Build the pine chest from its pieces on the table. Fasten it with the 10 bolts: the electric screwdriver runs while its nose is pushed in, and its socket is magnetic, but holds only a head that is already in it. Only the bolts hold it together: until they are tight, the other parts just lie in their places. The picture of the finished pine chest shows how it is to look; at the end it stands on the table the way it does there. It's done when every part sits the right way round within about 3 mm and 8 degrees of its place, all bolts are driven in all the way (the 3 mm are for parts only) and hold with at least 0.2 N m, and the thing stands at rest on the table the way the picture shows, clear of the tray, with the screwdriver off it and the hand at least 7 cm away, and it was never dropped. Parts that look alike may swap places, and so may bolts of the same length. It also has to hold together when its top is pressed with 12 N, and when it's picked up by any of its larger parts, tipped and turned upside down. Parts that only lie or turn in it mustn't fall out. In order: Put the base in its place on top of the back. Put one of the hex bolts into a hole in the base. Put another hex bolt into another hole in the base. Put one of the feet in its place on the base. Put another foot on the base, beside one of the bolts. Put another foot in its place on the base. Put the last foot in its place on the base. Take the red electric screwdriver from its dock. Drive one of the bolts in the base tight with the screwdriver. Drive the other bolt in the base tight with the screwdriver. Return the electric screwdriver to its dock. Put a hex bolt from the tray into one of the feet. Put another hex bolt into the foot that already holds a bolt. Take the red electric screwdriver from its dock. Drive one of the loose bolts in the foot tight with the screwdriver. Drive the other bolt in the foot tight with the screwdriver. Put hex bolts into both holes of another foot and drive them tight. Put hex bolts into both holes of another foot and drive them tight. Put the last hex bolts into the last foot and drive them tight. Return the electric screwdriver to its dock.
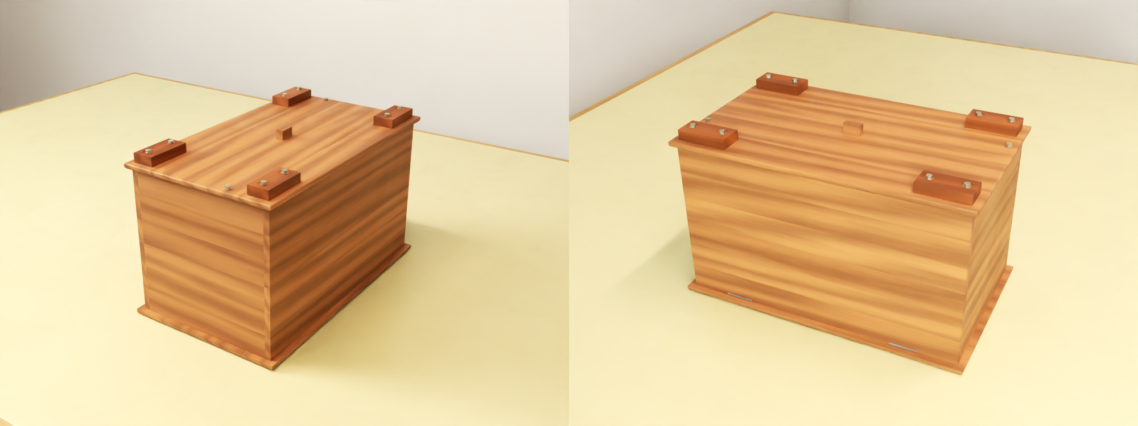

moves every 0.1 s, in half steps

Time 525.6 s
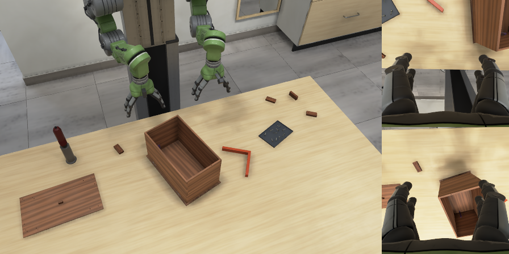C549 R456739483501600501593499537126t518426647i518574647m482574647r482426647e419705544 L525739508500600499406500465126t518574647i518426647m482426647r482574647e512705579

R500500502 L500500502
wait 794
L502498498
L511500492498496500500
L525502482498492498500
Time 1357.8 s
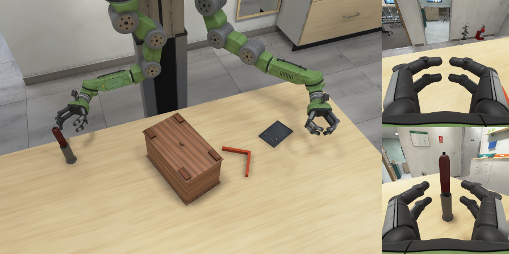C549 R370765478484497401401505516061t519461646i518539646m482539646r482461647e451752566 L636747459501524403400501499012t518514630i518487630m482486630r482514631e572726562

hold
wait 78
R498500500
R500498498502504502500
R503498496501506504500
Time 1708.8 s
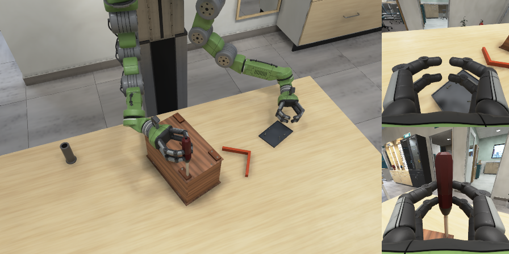C549 R500717411577493437437503422022t518480645i518519645m482519645r482480645e438746522 L619778502502525403400501498012t518514631i518486631m482486631r482514631e545751587

hold
hold
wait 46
R498494502
R498490502
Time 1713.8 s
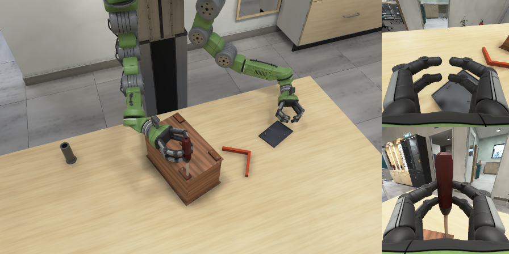C549 R500717411577493437437503422022t518480645i518519645m482519645r482480645e438746522 L619778502502525403400501498012t518514631i518486631m482486631r482514631e545751587

R498486502
R499484504
R499484504
R497486504
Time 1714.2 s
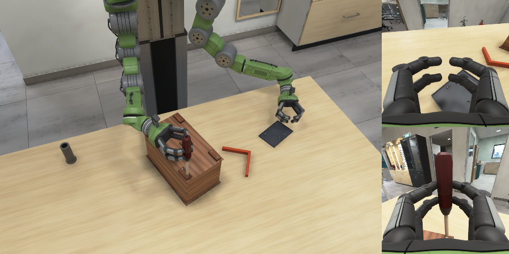C549 R500715411577493437437502422022t518480645i518518645m482519645r482480645e438745522 L619778502502525403400501498012t518514631i518486631m482486631r482514631e545751587

R498488502
R498488502
R500488502
R498488502
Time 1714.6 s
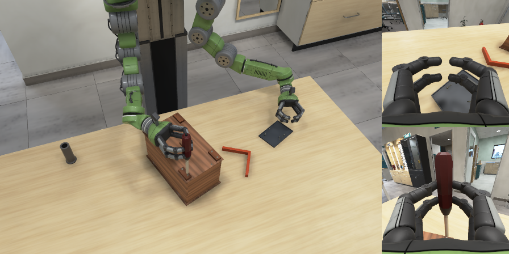C549 R500713411577493437437502422022t518480645i518518645m482519645r482480645e438744522 L619778502502525403400501498012t518514631i518486631m482486631r482514631e545751587

hold
hold
hold
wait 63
R499502504
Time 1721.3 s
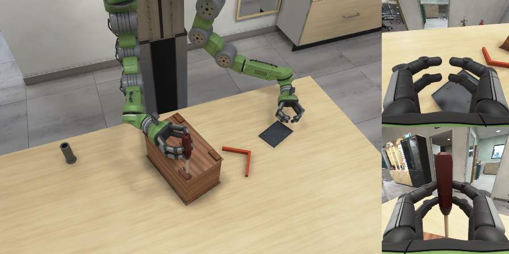C549 R500712411577493437437502422022t518480645i518518645m482519645r482480645e438744521 L619778502502525403400501498012t518514631i518486631m482486631r482514631e545751587

R501508504
R501510504
R499510504
R498510502
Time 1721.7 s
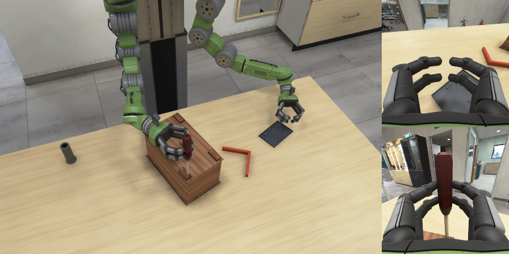C549 R500714411577493437437502422022t518480645i518518645m482519645r482480645e438745522 L619778502502525403400501498012t518514631i518486631m482486631r482514631e545751587

R498510502
R498504502
hold
hold
hold
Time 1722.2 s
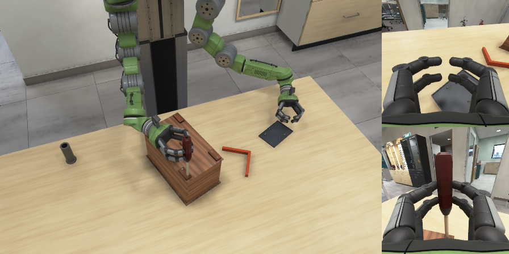C549 R500716411577493437437502422022t518480645i518518645m482519645r482480645e438745523 L619778502502525403400501498012t518514631i518486631m482486631r482514631e545751587

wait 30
R498500502
hold
R498502502
hold
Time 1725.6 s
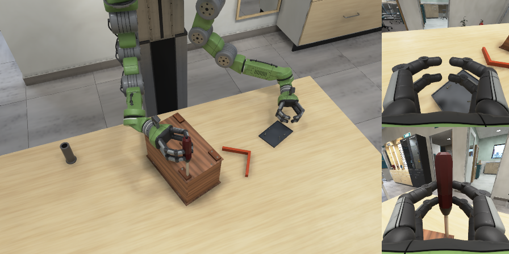C549 R500717411577493437437502422022t518480645i518518645m482519645r482480645e438746523 L619778502502525403400501498012t518514631i518486631m482486631r482514631e545751587

R498500502
hold
hold
R498500502
hold
hold
hold
R498502502
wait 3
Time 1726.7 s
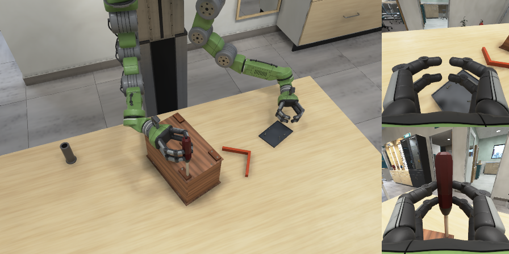C549 R500717411577493437437502422022t518480645i518519645m482519645r482480645e438746523 L619778502502525403400501498012t518514631i518486631m482486631r482514631e545751587

hold
hold
hold
hold
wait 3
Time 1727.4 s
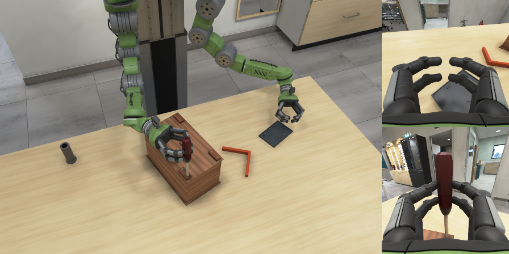C549 R500717411577493437437503422022t518480645i518519645m482519645r482480645e438746523 L619778502502525403400501498012t518514631i518486631m482486631r482514631e545751587

hold
hold
hold
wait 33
R498498500
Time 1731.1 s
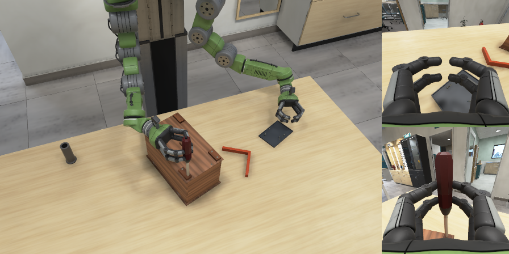C549 R500717411577493437437503422022t518480645i518519645m482519645r482480645e438746523 L619778502502525403400501498012t518514631i518486631m482486631r482514631e545751587

R496498499
hold
hold
hold
R498500502
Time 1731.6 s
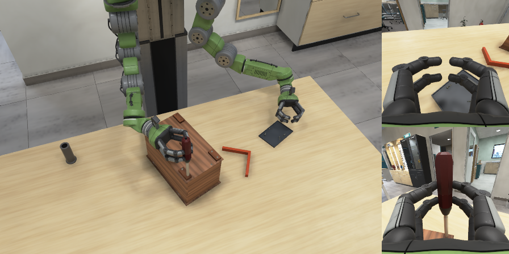C549 R500717411577493437437503422022t518480645i518519645m482519645r482480645e438746522 L619778502502525403400501498012t518514631i518486631m482486631r482514631e545751587

hold
hold
R498500502
hold
Re501508496
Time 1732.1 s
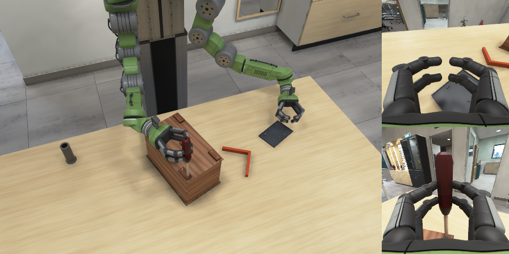C549 R500717411577493437437503422022t518480645i518519645m482519645r482480645e438746522 L619778502502525403400501498012t518514631i518486631m482486631r482514631e545751587

hold
hold
hold
hold
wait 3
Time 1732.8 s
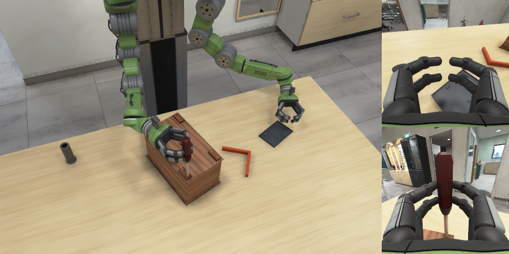C549 R500717411577493437437503422022t518480645i518519645m482519645r482480645e438747522 L619778502502525403400501498012t518514631i518486631m482486631r482514631e545752587

hold
hold
hold
hold
hold
hold
hold
hold
hold
hold
hold
hold
hold
hold
hold
hold
hold
hold
hold
hold
hold
hold
hold
R498498502
hold
hold
hold
R498500502
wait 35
R498498502
hold
hold
hold
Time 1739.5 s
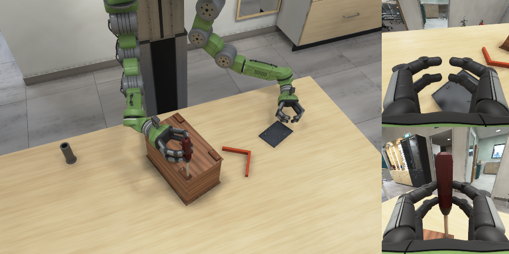C549 R500717411577493437437503422022t518480645i518519645m482519645r482480645e438747522 L619778502502525403400501498012t518514631i518486631m482486631r482514631e545752587

R498500502
hold
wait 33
R498498502
R498494502
